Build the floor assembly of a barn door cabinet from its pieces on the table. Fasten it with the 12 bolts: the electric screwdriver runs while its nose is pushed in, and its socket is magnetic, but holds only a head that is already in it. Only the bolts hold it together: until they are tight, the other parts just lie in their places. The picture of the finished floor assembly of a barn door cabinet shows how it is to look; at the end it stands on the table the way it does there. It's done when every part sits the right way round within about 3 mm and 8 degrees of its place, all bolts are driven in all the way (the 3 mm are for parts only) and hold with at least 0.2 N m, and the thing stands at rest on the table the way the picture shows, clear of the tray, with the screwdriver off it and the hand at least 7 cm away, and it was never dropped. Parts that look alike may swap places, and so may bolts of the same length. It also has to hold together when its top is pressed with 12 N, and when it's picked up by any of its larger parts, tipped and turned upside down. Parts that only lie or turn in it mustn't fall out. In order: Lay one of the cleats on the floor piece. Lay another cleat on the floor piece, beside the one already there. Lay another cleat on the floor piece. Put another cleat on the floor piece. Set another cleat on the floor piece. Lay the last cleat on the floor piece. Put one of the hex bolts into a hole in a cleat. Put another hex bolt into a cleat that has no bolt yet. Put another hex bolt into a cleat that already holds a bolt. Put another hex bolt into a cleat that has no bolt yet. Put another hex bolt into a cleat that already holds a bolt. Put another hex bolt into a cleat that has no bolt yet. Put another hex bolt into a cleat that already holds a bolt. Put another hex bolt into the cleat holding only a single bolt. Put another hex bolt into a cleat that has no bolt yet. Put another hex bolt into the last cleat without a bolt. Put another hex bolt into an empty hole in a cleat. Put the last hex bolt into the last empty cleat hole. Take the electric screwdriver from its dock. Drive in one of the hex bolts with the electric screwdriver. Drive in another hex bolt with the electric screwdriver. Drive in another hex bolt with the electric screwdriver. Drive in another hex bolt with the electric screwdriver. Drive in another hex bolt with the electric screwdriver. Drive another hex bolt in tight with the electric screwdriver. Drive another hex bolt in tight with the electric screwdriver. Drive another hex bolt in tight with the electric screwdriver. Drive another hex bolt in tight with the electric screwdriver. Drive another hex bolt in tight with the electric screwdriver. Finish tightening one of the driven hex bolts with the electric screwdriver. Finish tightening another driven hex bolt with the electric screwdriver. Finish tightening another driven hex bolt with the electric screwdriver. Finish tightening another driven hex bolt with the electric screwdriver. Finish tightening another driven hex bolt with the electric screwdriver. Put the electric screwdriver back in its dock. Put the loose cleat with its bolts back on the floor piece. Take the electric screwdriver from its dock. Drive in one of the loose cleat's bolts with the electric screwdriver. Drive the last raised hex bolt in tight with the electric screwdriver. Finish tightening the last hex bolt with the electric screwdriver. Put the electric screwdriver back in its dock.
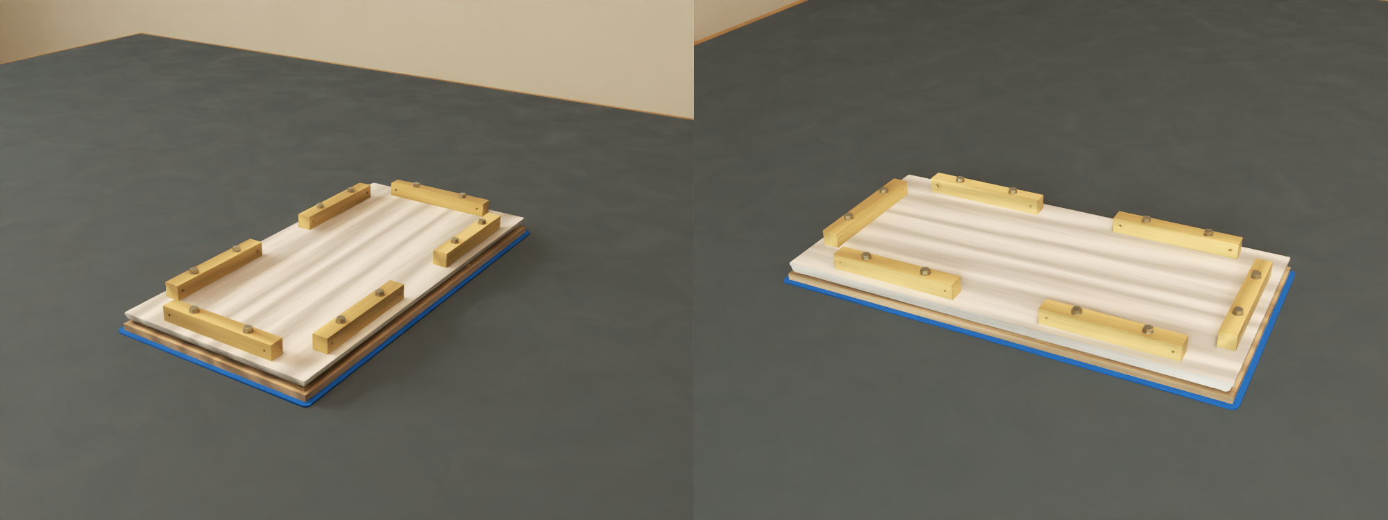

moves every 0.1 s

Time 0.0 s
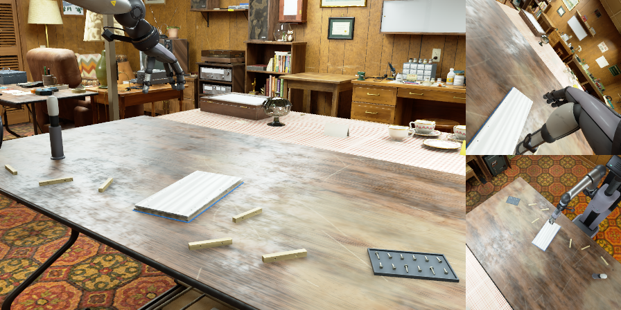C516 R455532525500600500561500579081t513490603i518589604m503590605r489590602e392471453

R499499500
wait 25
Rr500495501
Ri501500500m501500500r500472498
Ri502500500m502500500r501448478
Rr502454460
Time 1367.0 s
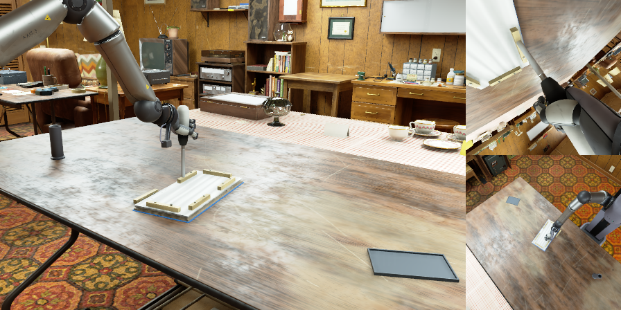C516 R478566558592520535460540583000t531555586i517530559m504528561r492528559e413483501

hold
Rt497507496
hold
hold
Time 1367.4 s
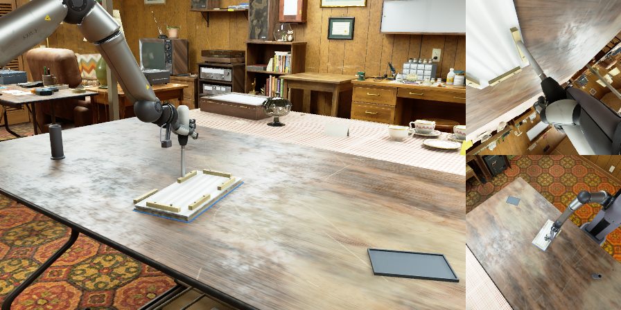C516 R478566558592520535460540583000t531555586i516530559m504528561r492528559e413483501

hold
hold
hold
hold
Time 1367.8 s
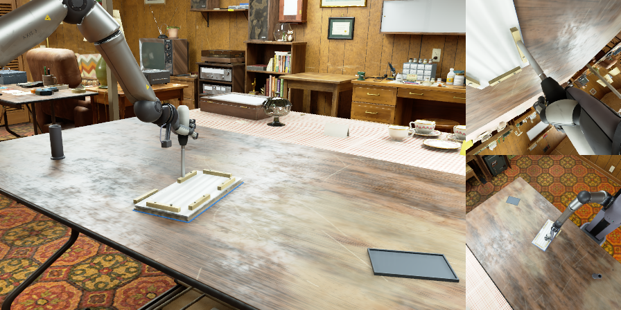C516 R478566558592520535460540583000t531555586i516530559m504528561r492528559e413483501

hold
Rm501508483
hold
hold
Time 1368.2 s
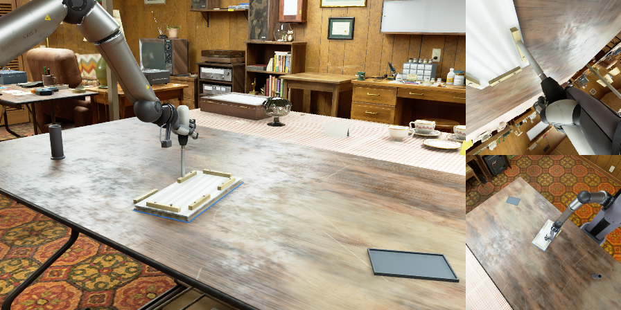C516 R478566558592520535460540583000t531555586i516530559m505528561r492528559e413483501

hold
hold
hold
hold
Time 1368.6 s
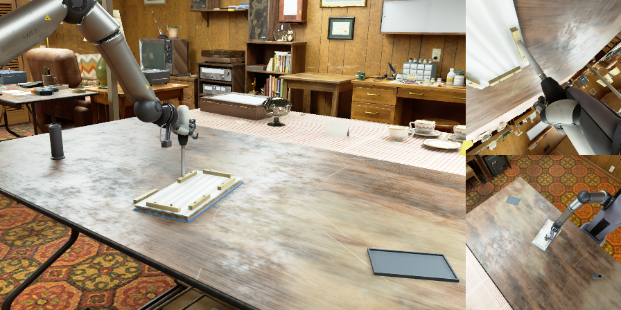C516 R478566558592520535460540583000t531555586i516530559m505528561r492528559e413483501

hold
hold
hold
hold
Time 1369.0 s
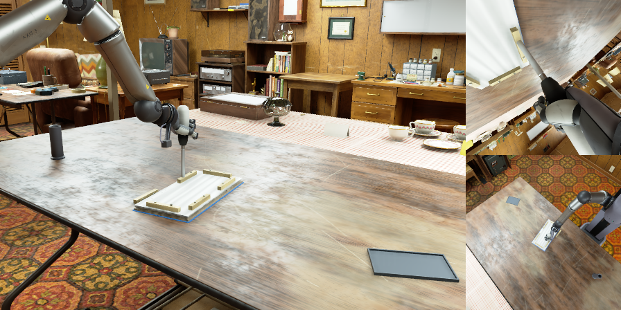C516 R478566558592520535460540583000t531555586i516530559m505528561r492528559e413483501

Rm500508482
hold
hold
hold
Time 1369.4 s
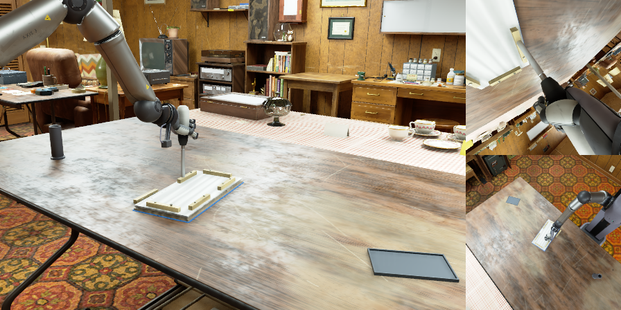C516 R478566558592520535460540583000t531555586i516530559m505528561r492528559e413483501

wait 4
Ri501508487
hold
Rt498507495
hold
R499501500r500507478
R499499500
R500496500
R501492499
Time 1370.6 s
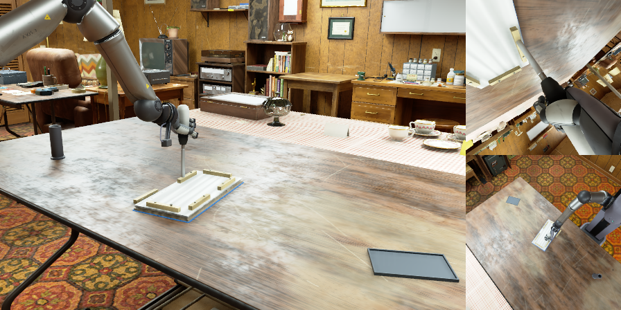C516 R478565558592520535460540583000t531555585i517530559m505528561r492528559e413483500

R505488497
R513483494
R523481488t497506497e511497480
R533487483
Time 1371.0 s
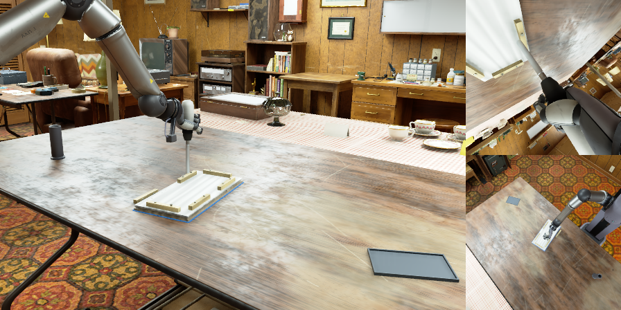C516 R482561556592519535460539583000t531555585i517530559m505528561r492528559e414482498

R540491480
R544494478
R545496478i500508486
R544497478
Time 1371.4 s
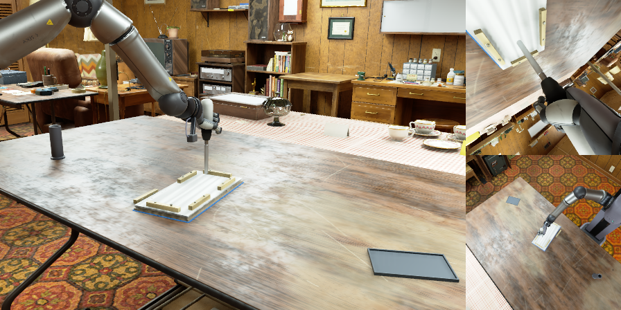C516 R496560549592519535460539583000t531555585i517530559m505528561r492528559e420485490

R538498480
R529499484m499508483
R518499490
hold
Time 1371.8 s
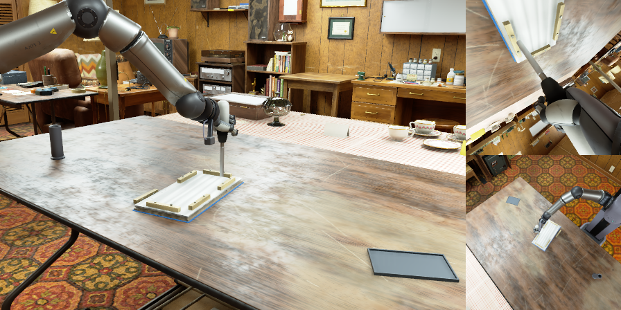C516 R506560545592519535460539583000t531555585i517530559m504528561r492528559e424490486

hold
hold
R498498499t497506497m500508483
hold
hold
Rm501508483
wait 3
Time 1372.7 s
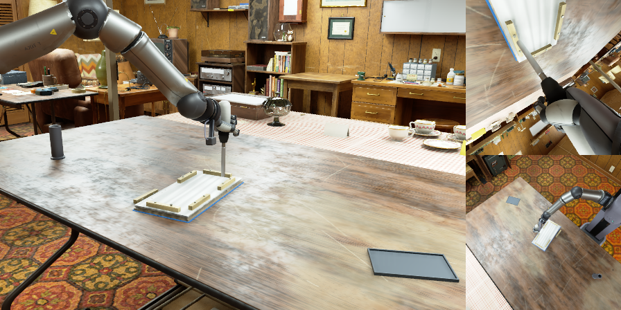C516 R506560544592519535460539583000t531555585i517530559m505528561r492528559e425491486

Rt497506496
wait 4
R498501500
R498505499
R498508499500500500500
R499509499m500508482
